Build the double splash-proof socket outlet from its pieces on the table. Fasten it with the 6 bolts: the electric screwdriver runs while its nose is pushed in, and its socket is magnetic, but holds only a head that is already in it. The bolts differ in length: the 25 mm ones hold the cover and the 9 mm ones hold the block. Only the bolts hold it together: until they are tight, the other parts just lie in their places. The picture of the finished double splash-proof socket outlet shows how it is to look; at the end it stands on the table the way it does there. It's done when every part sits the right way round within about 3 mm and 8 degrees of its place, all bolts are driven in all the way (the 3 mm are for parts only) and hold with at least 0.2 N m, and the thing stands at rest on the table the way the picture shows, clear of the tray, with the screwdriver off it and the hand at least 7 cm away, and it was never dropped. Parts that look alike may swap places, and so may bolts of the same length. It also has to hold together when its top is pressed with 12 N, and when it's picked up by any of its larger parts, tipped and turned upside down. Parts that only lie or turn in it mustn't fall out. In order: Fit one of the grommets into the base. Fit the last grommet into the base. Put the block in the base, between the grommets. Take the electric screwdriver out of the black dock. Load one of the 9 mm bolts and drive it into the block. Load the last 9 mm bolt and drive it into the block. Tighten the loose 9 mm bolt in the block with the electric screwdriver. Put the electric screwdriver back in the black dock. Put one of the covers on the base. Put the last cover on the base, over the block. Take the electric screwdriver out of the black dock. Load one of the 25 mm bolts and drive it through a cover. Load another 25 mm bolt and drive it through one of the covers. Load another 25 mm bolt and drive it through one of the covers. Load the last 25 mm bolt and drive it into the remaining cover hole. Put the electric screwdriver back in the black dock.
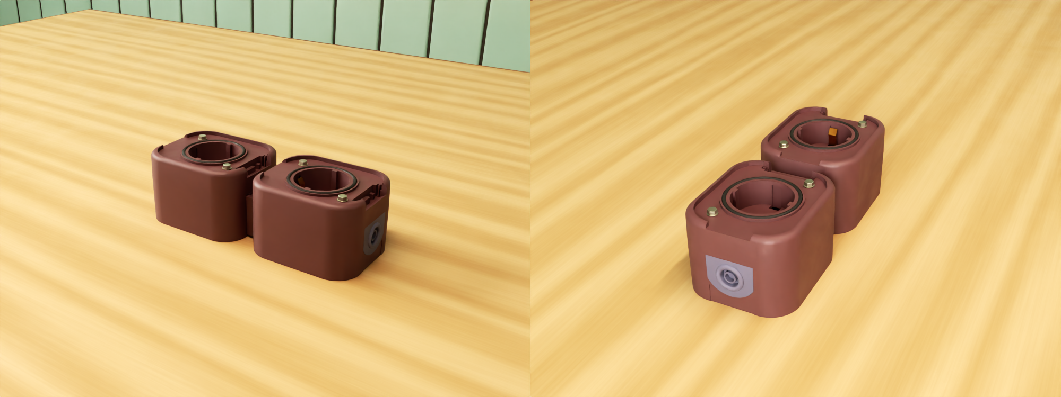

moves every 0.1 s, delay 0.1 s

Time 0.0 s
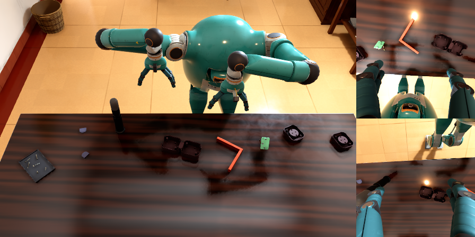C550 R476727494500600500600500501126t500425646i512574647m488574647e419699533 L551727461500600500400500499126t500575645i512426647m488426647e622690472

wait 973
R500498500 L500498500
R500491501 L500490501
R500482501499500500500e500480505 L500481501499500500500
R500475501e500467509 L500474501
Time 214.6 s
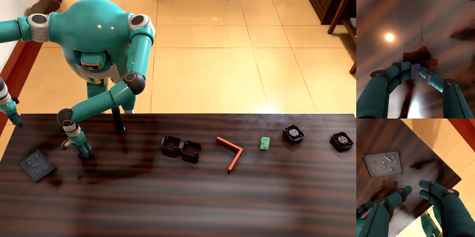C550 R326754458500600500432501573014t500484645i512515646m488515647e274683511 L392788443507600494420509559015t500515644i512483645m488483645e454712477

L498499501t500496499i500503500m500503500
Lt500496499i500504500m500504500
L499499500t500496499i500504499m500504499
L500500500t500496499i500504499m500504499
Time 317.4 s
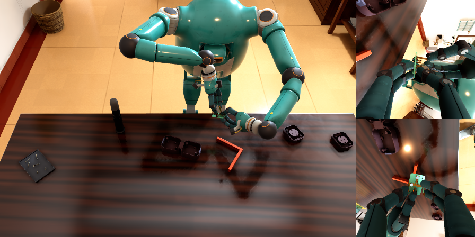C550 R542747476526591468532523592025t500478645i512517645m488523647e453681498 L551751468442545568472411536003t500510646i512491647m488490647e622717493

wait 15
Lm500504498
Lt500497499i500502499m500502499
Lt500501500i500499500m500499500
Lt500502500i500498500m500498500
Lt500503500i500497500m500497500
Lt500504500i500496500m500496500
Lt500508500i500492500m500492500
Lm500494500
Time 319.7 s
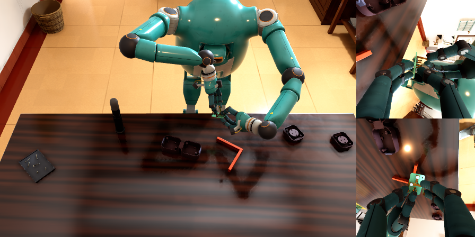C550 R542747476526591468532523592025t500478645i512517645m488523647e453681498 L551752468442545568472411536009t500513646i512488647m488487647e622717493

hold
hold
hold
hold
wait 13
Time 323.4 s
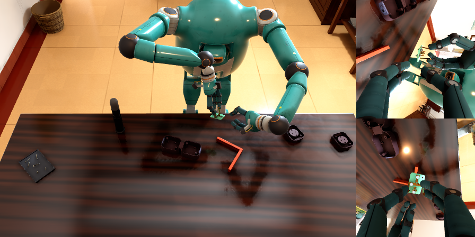C550 R540747474524592470541518589025t500478645i512517645m488523647e452681498 L561746460449562560461422549022t500520646i512481647m488481647e625707492

R477507477512525498500 L535505519479500482500
R477508476511526499500 L537507523478500482500
R477510476511527500500 L537509526479500482500e543475527
R478511476510527500500e502503498 L536510527480500483500
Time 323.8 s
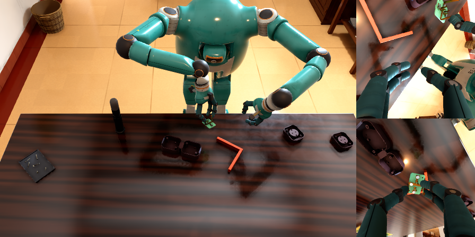C550 R530750464517596479571503570025t500478645i512517645m488523647e449683499 L577748467471590534443456569022t500520646i512481647m488481647e646696501

R479512477509526501500 L535511527481501483500
R481510477508527502500 L529507522483501485500
R482518481509527503500 L519510516489500489500
R485517482508526503500 L509504507494500494500
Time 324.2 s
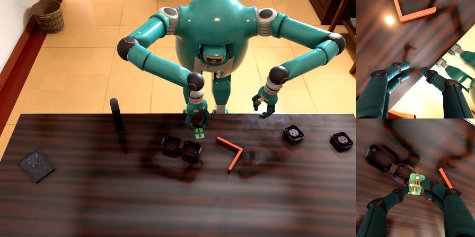C550 R520755455509599488593495535025t500478645i512517645m488523647e451686498 L593753477495600505437492577022t500520646i512481647m488481647e660688512

R489519487507526503500
R493519492505521503500 L500500501
R496516496503512502500
R498512498501505501500
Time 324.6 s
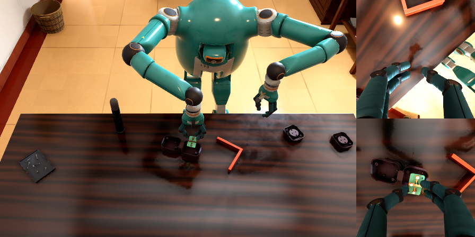C550 R515763449502600497600498498025t500478645i512517645m488523647e455690495 L595754479500600500437500577022t500520646i512481647m488481647e661687514

R499506499t500504499 L500500500
hold
hold
hold
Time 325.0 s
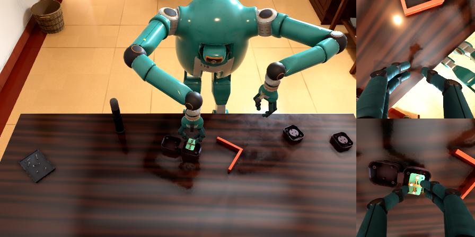C550 R514767448501600498600498494025t500478645i512517645m488523647e456692494 L595754479500600500437500577022t500520646i512481647m488481647e661687514

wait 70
R500503500
R501508500500498499500
R501515500
R501520500500498499500
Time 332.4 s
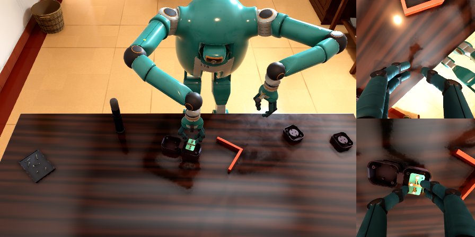C550 R515768448502600498600498495025t500478645i512517645m488523647e456693494 L595754479500600500437500577022t500520646i512481647m488481647e661687514

R500519500
R500515500
R500509500
R500504500
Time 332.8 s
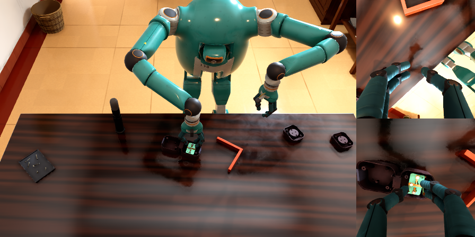C550 R515776448503600498600497497025t500478645i512517645m488523647e456697494 L595754479500600500437500577022t500520646i512481647m488481647e661687514

hold
hold
hold
hold
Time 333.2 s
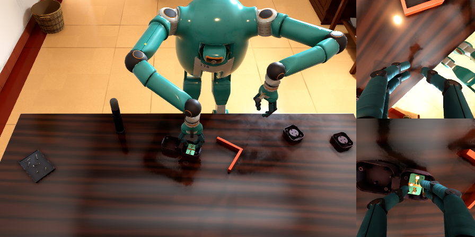C550 R515777448503600498600497497025t500478645i512517645m488523647e456698494 L595754479500600500437500577022t500520646i512481647m488481647e661687514

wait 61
R500501500
R500502499501500500500
R500504499
R500504500
R500504500
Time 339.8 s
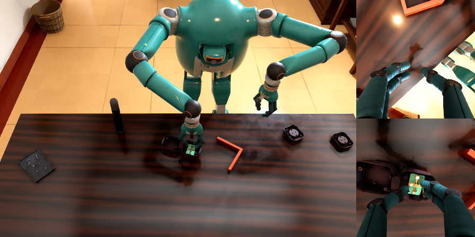C550 R515778448503600499600497497025t500478645i512517645m488523647e457698494 L595754479500600500437500577022t500520646i512481647m488481647e661687514

hold
R500501500
hold
hold
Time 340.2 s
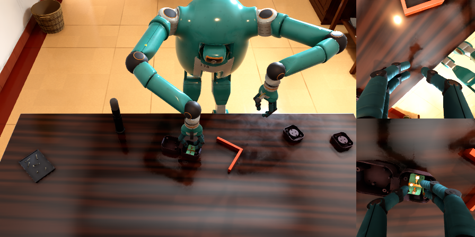C550 R515779448503600499600497497025t500478645i512517645m488523647e457699494 L595754479500600500437500577022t500520646i512481647m488481647e661687514

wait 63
Rt500502500m500496499
Rt500499500m500499500
Rt500499500i500502500m500502500
Rt500497500i500503500m500503500
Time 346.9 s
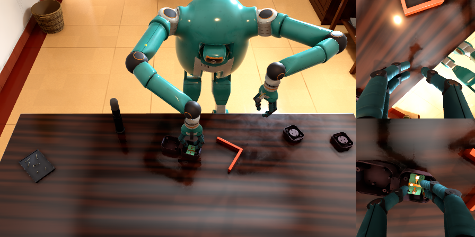C550 R515779448503600499600497497026t500477646i512517645m488523647e457699494 L595754479500600500437500577022t500520646i512481647m488481647e661687514

Rt500497500i500505500m500504500
Rt500494500i500509501m500506500
Ri500508501m500504500
Ri500507501
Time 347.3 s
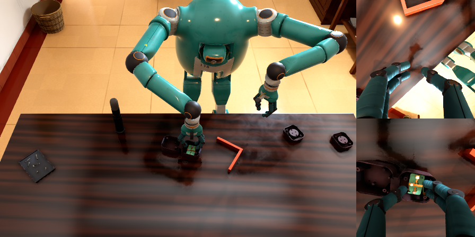C550 R515779448503600499600497497037t500472646i512524646m488528647e457699494 L595754479500600500437500577022t500520646i512481647m488481647e661687514

hold
hold
hold
R500498500i500501500
R500495500
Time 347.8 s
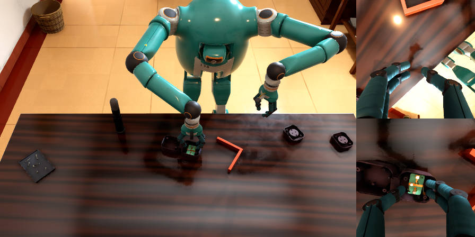C550 R515779448503600499600497497042t500470646i512528647m488529647e457699494 L595754479500600500437500577022t500520646i512481647m488481647e661687514

R500490500
R500485500
R500479501
R500476500
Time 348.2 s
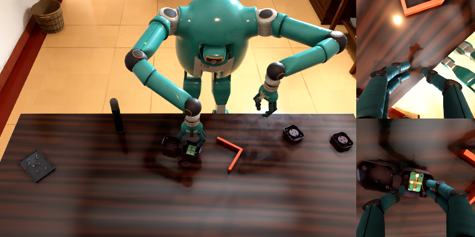C550 R515774448503600499600497497042t500470646i512529647m488529647e456697494 L595754479500600500437500577022t500520646i512481647m488481647e661687514

R500478500e499485501
R500485500
hold
hold
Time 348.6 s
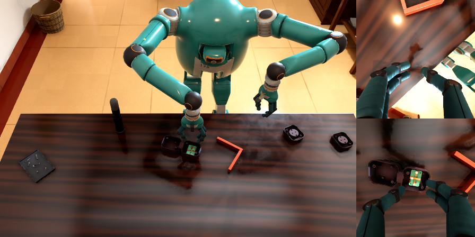C550 R515766448503600498600497497042t500470646i512529647m488529647e456691494 L595754479500600500437500577022t500520646i512481647m488481647e661688514

hold
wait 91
B500498500
B501495500
R500500500 B501492500
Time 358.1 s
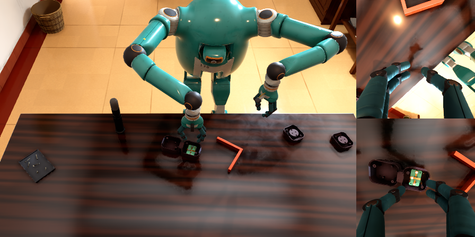C550 R515766448503600499600497497042t500470646i512529647m488529647e455691494 L595754479500600500437500577022t500520646i512481647m488481647e661687514

B502489500
B502486500
B503483500
B503480500
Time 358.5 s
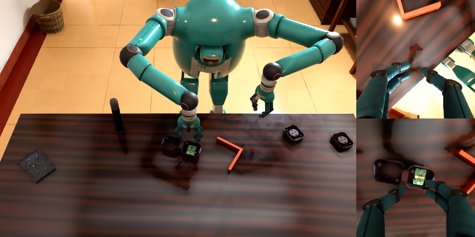C550 R510766448503600499600497497042t500470646i512529647m488529647e451691494 L590754478500600500437500577022t500520646i512481647m488481647e656687513

B504477500
B504475500
B504473500
B504471500
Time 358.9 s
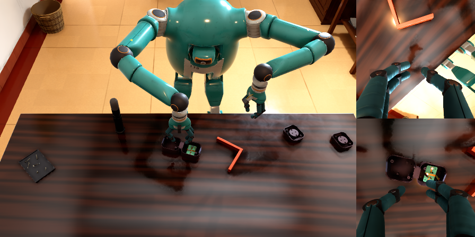C550 R500766446503600499600497497042t500470646i512529647m488529647e441691492 L580754476500600500437500577022t500520646i512481647m488481647e646687511

B505469500
B506467500
B506465500
B506464500
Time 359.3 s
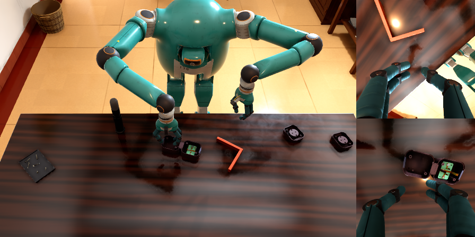C550 R487766444503600499600497497042t500470646i512529647m488529647e428691490 L567754474500600500437500577022t500520646i512481647m488481647e633687509

B506463500
B506462500
B506462500
B506461500
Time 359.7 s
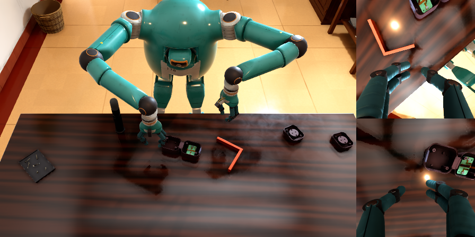C550 R470766441503600499600497497042t500470646i512529647m488529647e411691487 L551754472500600500437500577022t500520646i512481647m488481647e616687506

B506461500
B506461500
B506462500
B506462500
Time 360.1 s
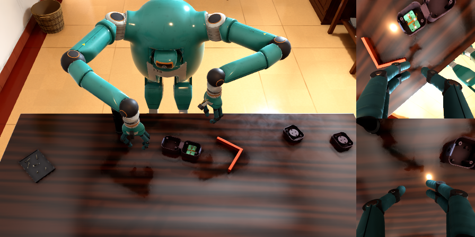C550 R453766438503600499600497497042t500470646i512529647m488529647e394691484 L533754469500600500437500577022t500520646i512481647m488481647e599687504

B506463500
B505464500
B505465500
B505467500
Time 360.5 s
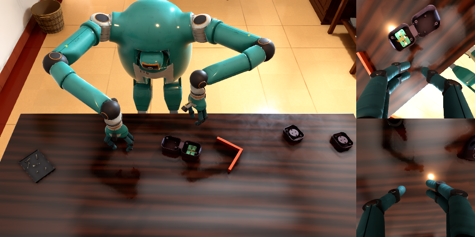C550 R437766436503600499600497497042t500470646i512529647m488529647e378691482 L517754466500600500437500577022t500520646i512481647m488481647e583687501

B505469500
B505471500
B505473500
B504475500
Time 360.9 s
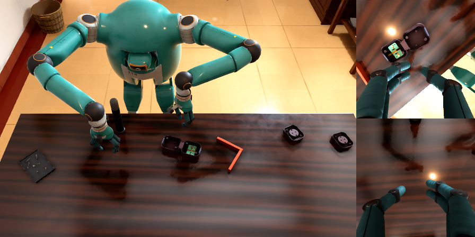C550 R423766434503600499600497497042t500470646i512529647m488529647e364691480 L503754464500600500437500577022t500520646i512481647m488481647e569687499

B503478500
B503480500
B503483500
B502486500
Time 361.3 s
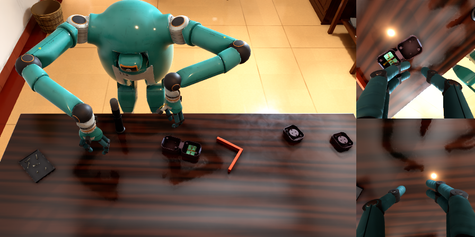C550 R413766432503600499600497497042t500470646i512529647m488529647e354691478 L493754463500600500437500577022t500520646i512481647m488481647e559687497

B502489500
B501492500
B501495500
hold
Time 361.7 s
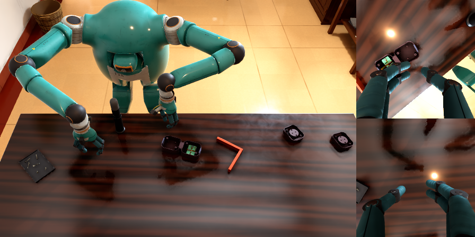C550 R408766431503600499600497497042t500470646i512529647m488529647e349691477 L488754462500600500437500577022t500520646i512481647m488481647e554687496

hold
hold
hold
hold
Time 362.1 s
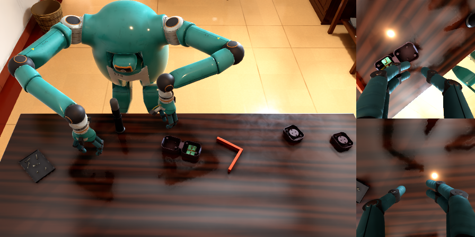C550 R407766431503600499600497497042t500470646i512529647m488529647e348691477 L488754461500600500437500577022t500520646i512481647m488481647e553687496

hold
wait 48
Rt500494502i500506502m500505502
Rt500481504i500519504m500519503
Rt500468503i500534502m500529502
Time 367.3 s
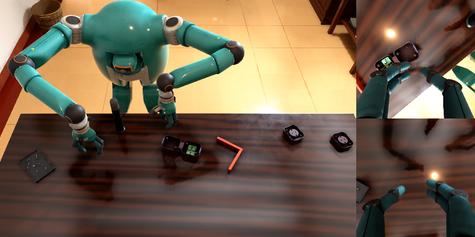C550 R407766431503600499600497497048t500467647i512532648m488532648e348691477 L487754461500600500437500577022t500520646i512481647m488481647e553687496

Rt500464499i500536499m500538498
Rt500475497i500526497
Rt500484496i500515497m500517497
Rt500491497
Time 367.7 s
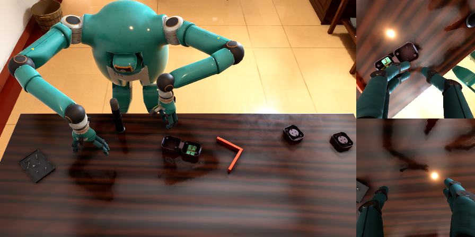C550 R407766431503600499600497497122t500430647i512570648m488570648e348691477 L487754461500600500437500577022t500520646i512481647m488481647e553687496

Ri500503499
Rt500498499i500501499
hold
Rt500501500
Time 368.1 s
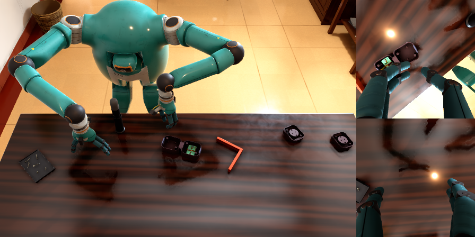C550 R407766431503600499600497497126t500424645i512574647m488574647e348691477 L487754461500600500437500577022t500520646i512481647m488481647e553687496

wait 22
Rt500501500i500499500 L499499500500501500500t500502500i500498500m500498500
Rt500506502i500495501m500496501 L498495501500505500500
Rt500513504i500490503m500490503 L493489502500510500500t500504500i500496500m500495500
Rt500524506i500482505m500481505 L484480505500516500500t500506500i500494500m500493500
